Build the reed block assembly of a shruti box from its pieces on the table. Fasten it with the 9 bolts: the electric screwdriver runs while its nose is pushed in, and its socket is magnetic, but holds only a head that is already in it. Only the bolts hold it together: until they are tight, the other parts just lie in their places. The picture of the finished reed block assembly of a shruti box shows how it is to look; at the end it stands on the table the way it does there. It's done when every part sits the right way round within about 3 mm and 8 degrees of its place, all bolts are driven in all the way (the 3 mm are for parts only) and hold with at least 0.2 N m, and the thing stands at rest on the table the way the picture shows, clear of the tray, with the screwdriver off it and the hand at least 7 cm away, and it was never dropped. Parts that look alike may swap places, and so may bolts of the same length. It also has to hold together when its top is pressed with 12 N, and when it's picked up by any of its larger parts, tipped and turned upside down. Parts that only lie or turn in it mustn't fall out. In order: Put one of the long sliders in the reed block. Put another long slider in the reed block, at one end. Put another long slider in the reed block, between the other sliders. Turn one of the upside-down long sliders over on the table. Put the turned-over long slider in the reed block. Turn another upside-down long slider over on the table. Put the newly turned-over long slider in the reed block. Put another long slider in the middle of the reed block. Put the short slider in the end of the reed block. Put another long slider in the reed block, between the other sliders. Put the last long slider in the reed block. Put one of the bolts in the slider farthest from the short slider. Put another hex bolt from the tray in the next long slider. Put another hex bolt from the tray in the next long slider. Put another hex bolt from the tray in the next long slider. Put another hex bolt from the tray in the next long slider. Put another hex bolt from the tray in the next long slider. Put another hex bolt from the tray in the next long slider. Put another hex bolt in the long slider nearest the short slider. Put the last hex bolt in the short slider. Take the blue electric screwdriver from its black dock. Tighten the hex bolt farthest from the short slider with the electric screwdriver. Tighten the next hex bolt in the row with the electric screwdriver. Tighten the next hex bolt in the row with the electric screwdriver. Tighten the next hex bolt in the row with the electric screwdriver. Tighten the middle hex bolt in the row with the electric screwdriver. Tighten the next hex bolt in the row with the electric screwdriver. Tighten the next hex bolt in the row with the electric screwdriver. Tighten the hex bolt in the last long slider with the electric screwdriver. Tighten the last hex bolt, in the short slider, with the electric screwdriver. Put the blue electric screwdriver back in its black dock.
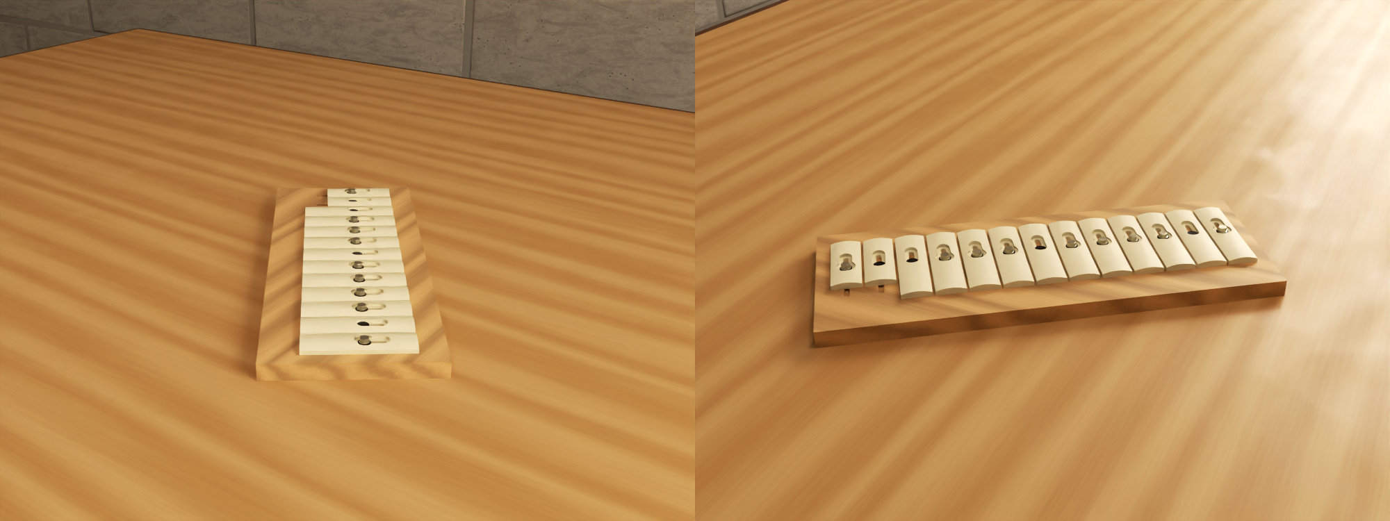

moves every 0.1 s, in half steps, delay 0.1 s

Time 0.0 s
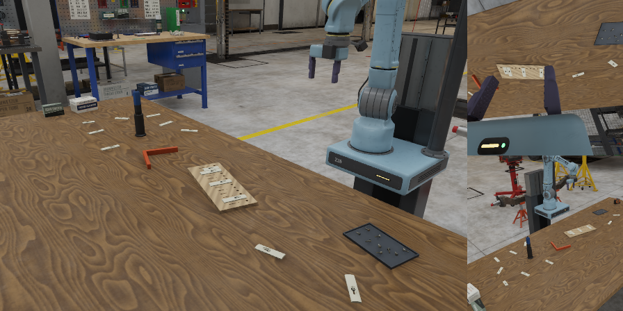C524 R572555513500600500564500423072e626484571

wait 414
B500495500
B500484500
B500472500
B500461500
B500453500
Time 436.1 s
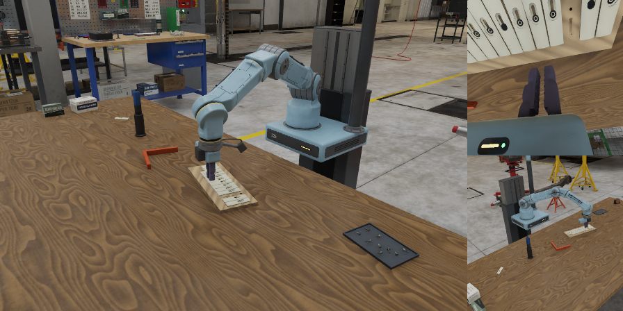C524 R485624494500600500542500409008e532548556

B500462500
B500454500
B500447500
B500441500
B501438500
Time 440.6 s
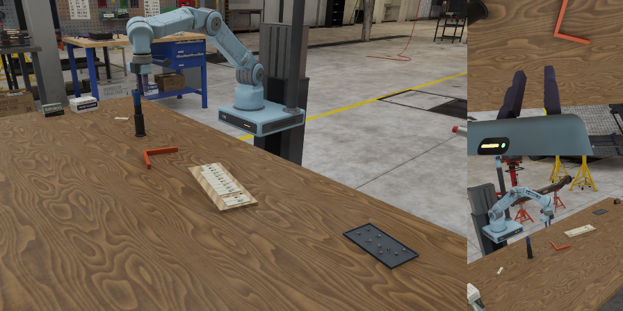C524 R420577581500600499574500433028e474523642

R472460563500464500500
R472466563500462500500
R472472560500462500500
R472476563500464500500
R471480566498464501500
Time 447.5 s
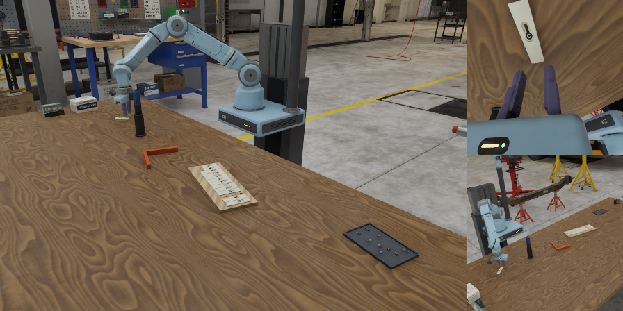C524 R373631679504600499527500596028e433532701

R502518499
R502518499
R502516499501500502500
R500514500
R500510500
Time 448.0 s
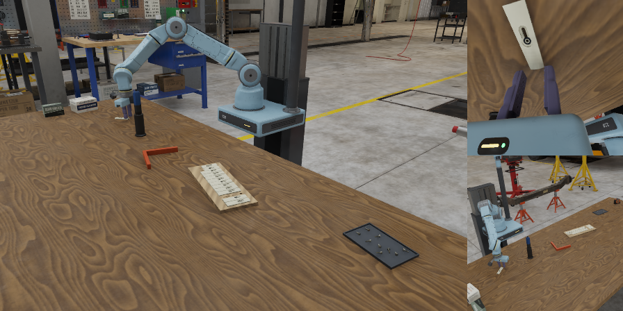C524 R373635679504600499527500596028e432534700

R500508500
R500506500
R500504500500500500487
hold
hold
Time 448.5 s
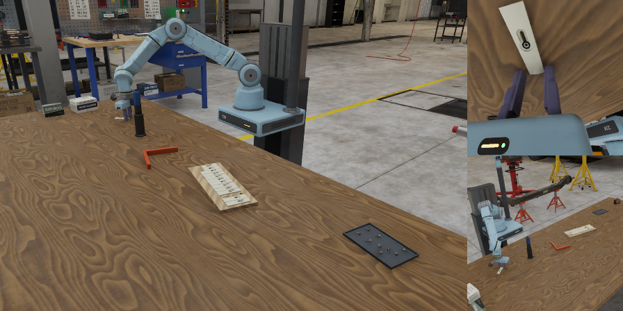C524 R373637679504600499527500596025e431535700

hold
hold
R500500500500500500493
R500500500500500500504
hold
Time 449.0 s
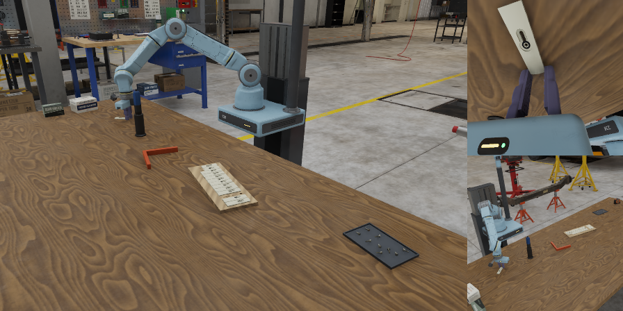C524 R373637679504600499527500596019e431535700

hold
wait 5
Re497504522
hold
hold
hold
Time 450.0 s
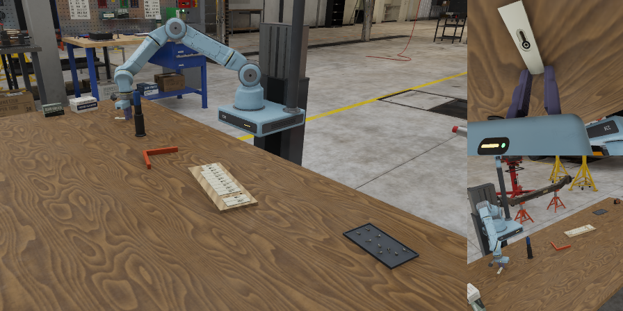C524 R373637679504600499527500596019e431535703

hold
hold
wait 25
R500496500
R500484500
R500466500
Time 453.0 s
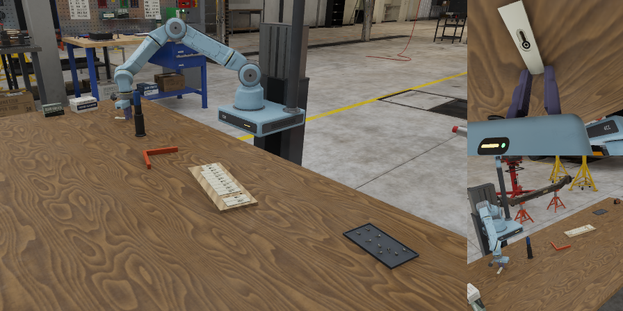C524 R373636679504600499527500596019e431535703

R498440501
R498418501
R501404502
R501398502
R500396500
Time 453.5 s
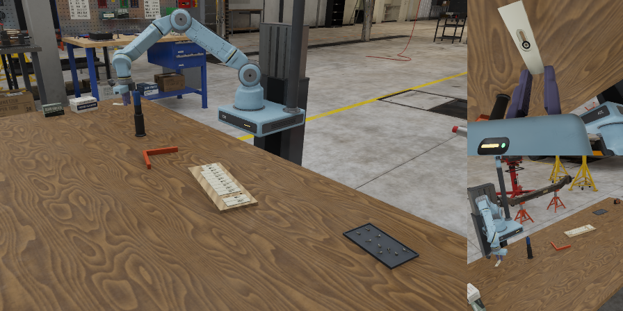C524 R373616679503600499527500596019e437526704

R499394498
R502398499
R502402499
R500414500
R499428498
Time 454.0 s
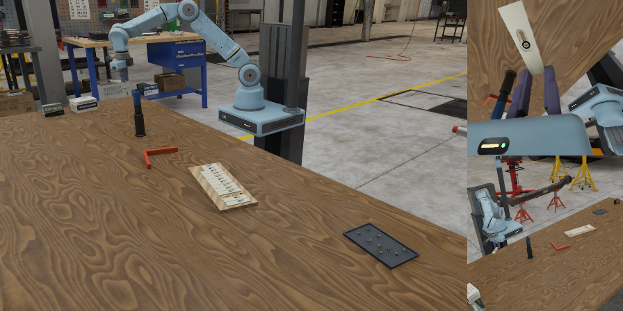C524 R373588679503600499527500596019e446516704

R500448500
R500466500
R500486500
hold
hold
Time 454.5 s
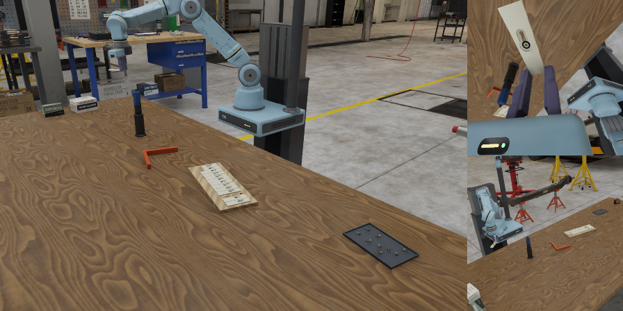C524 R373578679503600499527500596019e448513703

R500500500
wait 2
B500502500
B500506500
R500500500 B500512500
B500518500
B500524500
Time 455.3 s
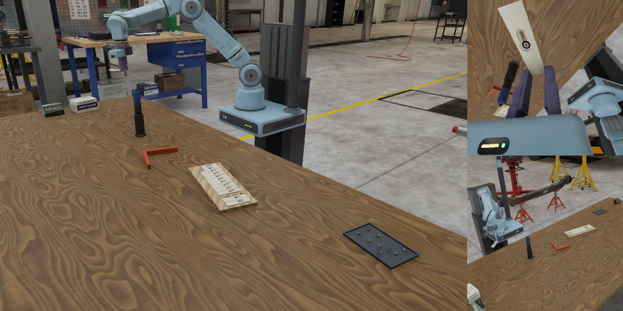C524 R375578677504600499527500596019e450513701

B499530500
B499536500
B500541500
B500546500
B500550500
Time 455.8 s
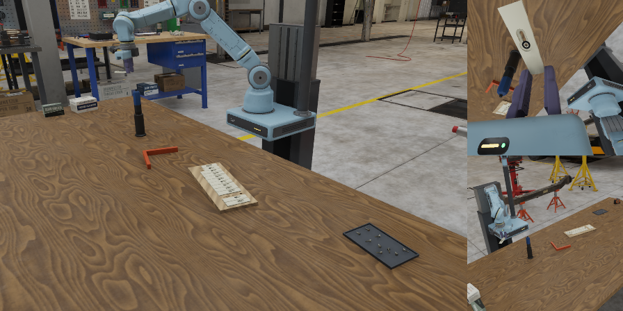C524 R386578664504600499527500596019e461513688

B500554500
B500558501
B499560501
B499564500
B500567500
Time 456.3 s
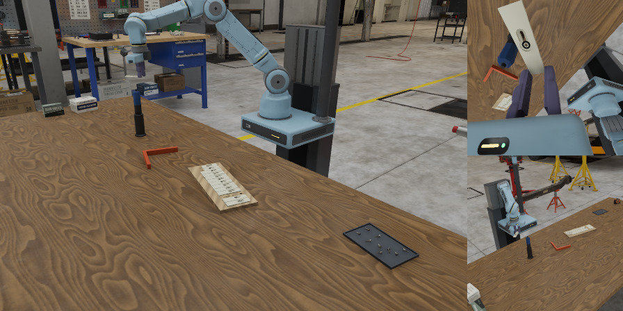C524 R406578640504600499527500596019e481513665

B500569500
B500569500
B500570500
B499570500
B499570500
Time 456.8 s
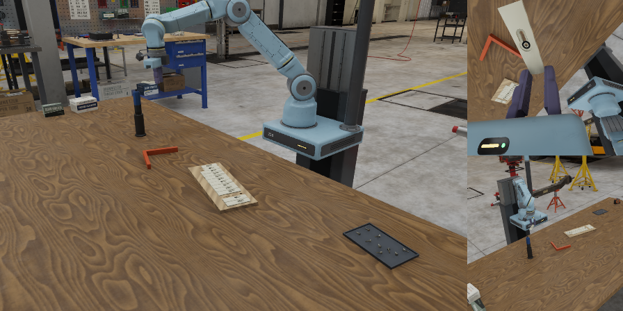C524 R430578611504600499527500596019e505513636

B500571500
B500568501
B500567501
B500565500
B500562500
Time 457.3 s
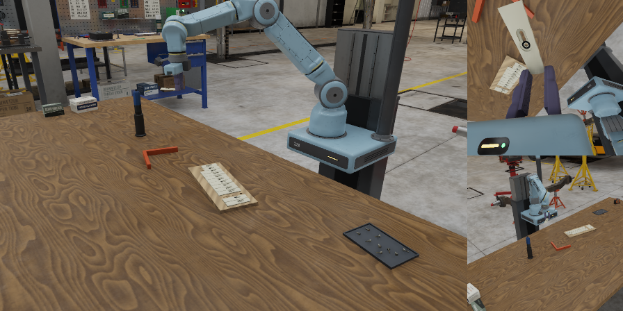C524 R455578582504600499527500596019e529513607

B500559500
B499554500
B500552500
B501547500
B499541500
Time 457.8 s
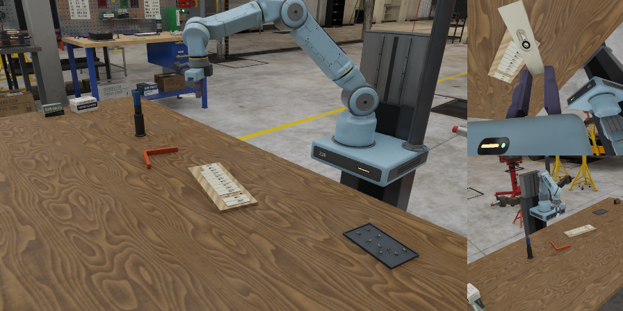C524 R475578558503600499527500596019e550513582

B499536500
B501532500
B500526500
B499520500
B500513500
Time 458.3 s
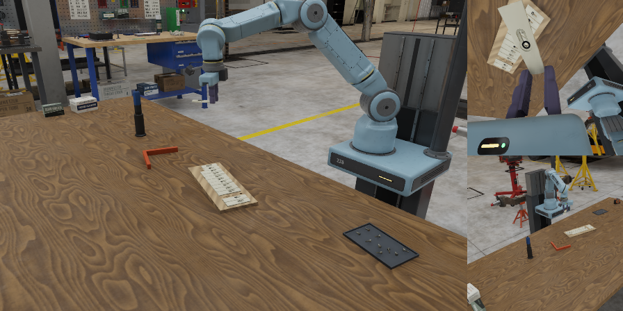C524 R487578543504600499527500596019e562513568

B500508500
hold
hold
hold
hold
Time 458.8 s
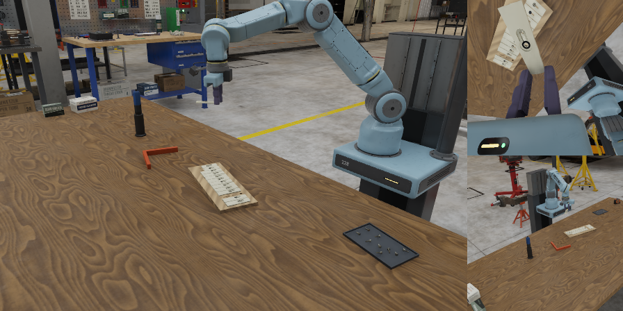C524 R490578540504600499527500596019e565513565

hold
hold
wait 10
R499502496500504500500
R501506492500510500500
R501510484500520500500
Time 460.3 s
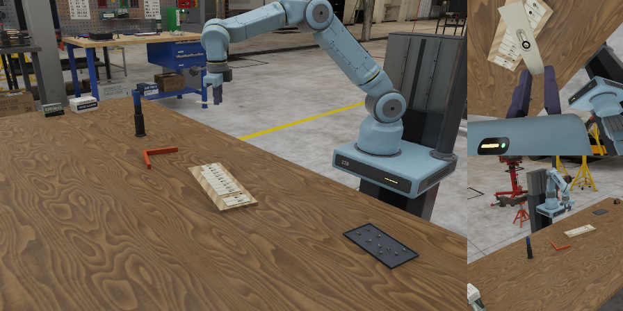C524 R490578540504600499529500596019e565513565

R502510479500526500500
R500514473500532500500
R501518472501534502500
R503518470501536502500
R503518470498536501500
